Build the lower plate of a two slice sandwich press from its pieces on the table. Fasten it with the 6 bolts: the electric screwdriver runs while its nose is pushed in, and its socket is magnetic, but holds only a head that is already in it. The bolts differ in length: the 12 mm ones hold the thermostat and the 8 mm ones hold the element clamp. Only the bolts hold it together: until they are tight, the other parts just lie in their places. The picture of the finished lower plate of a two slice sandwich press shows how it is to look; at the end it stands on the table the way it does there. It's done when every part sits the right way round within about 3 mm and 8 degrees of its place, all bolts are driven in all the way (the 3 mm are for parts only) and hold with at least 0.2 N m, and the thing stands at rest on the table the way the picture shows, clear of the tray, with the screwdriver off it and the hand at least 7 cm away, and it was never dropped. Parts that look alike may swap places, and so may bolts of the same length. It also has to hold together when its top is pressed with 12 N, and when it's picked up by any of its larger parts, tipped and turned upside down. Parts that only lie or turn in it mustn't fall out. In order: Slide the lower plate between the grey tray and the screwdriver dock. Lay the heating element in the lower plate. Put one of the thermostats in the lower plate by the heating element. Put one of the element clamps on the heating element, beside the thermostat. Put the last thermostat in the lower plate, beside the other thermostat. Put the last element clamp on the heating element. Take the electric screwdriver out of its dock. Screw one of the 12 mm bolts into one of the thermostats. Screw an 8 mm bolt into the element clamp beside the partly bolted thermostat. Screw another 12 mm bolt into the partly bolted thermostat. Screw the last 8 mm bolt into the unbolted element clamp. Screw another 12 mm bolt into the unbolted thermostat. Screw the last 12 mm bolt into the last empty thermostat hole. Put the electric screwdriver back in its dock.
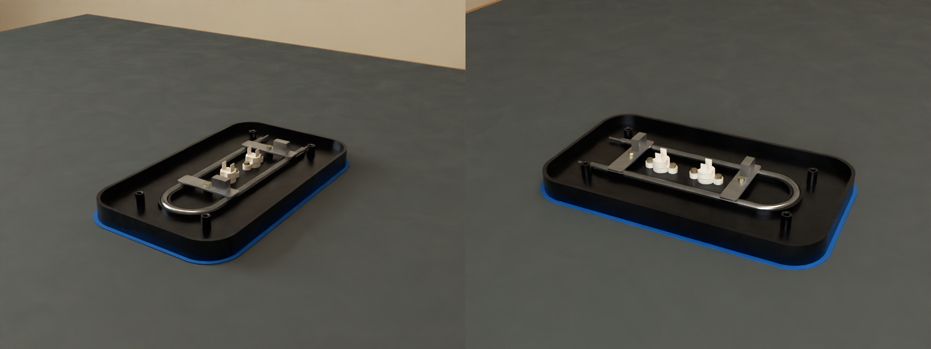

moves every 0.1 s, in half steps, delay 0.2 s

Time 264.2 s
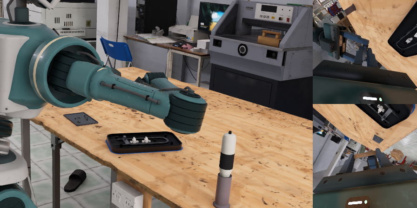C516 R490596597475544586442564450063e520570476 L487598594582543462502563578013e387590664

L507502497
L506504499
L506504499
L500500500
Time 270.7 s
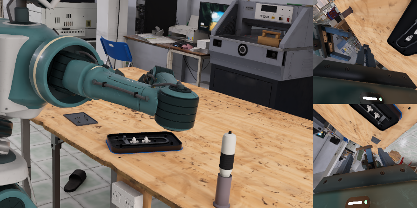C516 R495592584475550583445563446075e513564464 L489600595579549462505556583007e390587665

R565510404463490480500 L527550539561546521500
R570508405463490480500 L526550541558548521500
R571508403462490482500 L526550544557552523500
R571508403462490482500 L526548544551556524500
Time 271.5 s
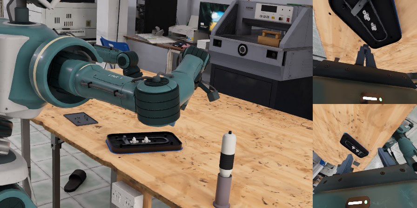C516 R522595546486588545468539413075e503558452 L500621612535591478560496580007e415567659

R564504406462488485500 L525548538531560530500
R556504419466490487500 L517548528522546521500
R547504433471492490500 L510546518513528513500
R532504454479494491500 L502538511508512505500
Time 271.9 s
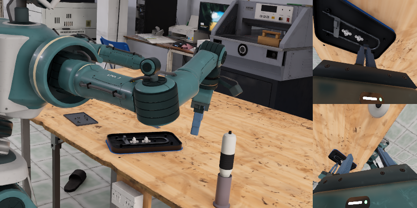C516 R536596526494598519479517404075e503557451 L505631620507600493589497545007e431566647

R523502469487496494500 L501530506
R516502479491498496500 L500522500
R512500486 L501514498
R504500493497500498500
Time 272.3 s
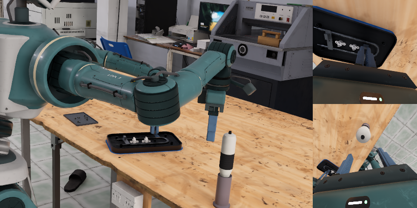C516 R543597515499600503484503401075e503557451 L506639623499600499595501533007e435570641

R502500497
hold
hold
hold
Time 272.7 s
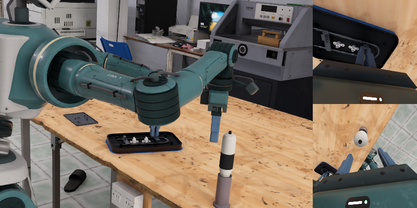C516 R544597513500600500484500401075e503557451 L507641623500600499594501533007e435571641

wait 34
L499502502
L498506503
L498510503
L499510502
L500508500
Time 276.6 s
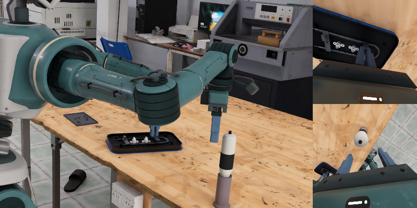C516 R544597513500600500484500401075e503557451 L506641623500600499594501533007e435571641

L500506500
L500504500
L500504500
L500506500
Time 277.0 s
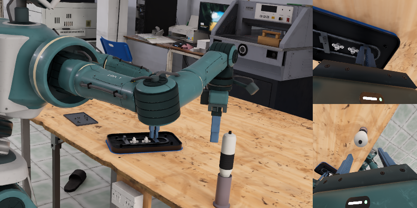C516 R544597513500600500484500401075e503557451 L506643623500600499594501533007e435572641

L500506500e500496500
L500500500
hold
hold
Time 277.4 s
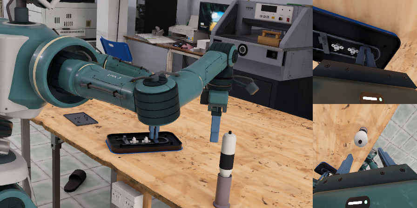C516 R544597513500600500484500401075e503557452 L506644623500600499594500533007e435572641

hold
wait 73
L500500500500500500514
L500500500500500500506
hold
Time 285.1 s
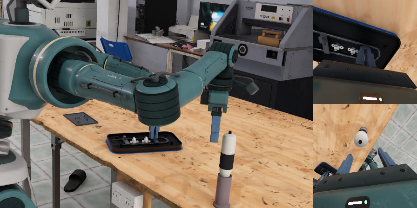C516 R544597513500600500484500401075e503558452 L506644623500600499594501533007e435571641

hold
L500500500500500500525
L500490500
L500476500
L500470500
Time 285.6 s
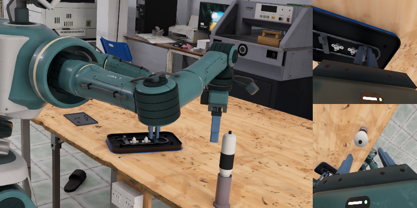C516 R544597513500600500484500401075e503558452 L506644623500600499594501533018e435571641

L500472500
L501476503
L501480503
L500488500
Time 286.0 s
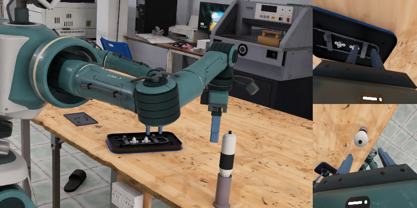C516 R544597513500600500484500401075e503558452 L506638623500600499594500533038e435569642

hold
hold
hold
hold
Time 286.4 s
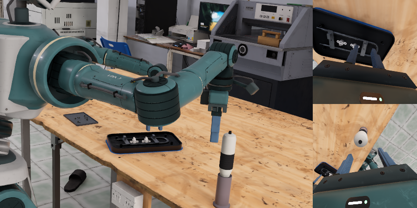C516 R544597513500600500484500401075e503558452 L506636623500600499594501533038e435567642

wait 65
L498496503500498500540
L489486509500492500540
L475478517500484500540
L451482530500468500540
L432490546500454500540
L419496557500448500500
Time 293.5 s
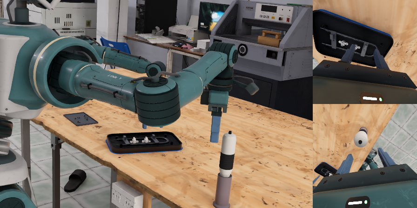C516 R544597513500600500484500401075e503558452 L504633625500600499592500538060e432566645

L417496560499446502500
L417496558499446502500
L417494553499446502500
L417496553499446502500
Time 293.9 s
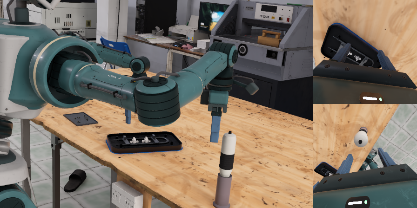C516 R544597513500600500484500401075e503558452 L488632636500600499573500568086e417565658

L418498556499446502500e413490534
Re500498500 L415498557499446502500
L413496555500446500500e407490525
Re502510501 L413498555501446503500
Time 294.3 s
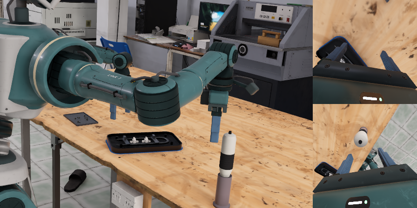C516 R544597513500600500484500401075e503557451 L471631647501600499541501591100e399564667

L417490558502446501500
L417494558500446500500
L415498557499446502500
L418494556499448502500
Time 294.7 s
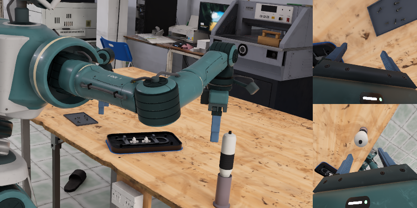C516 R544596513500600500484500401075e503557452 L453629659501600500503500600100e380562671

L422494549500450500500
L435496541500458500500
L451498530501470503500
L467498521501480503500
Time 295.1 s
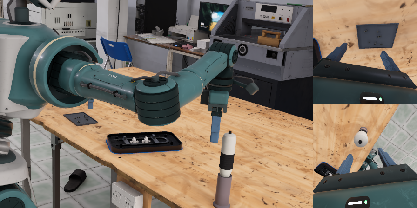C516 R544597513500600500484500401075e503557451 L435628670501600500465501594100e361561670

L478498515500486500500
L486498510500490500500
L493498507500494500500
L497500505
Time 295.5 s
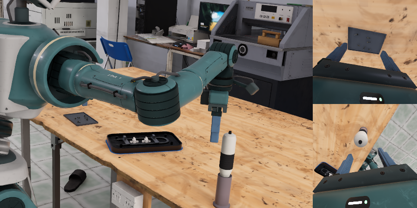C516 R544597513500600500484500401075e503557451 L427628675500600500449500586100e354561669

L499500502
hold
hold
hold
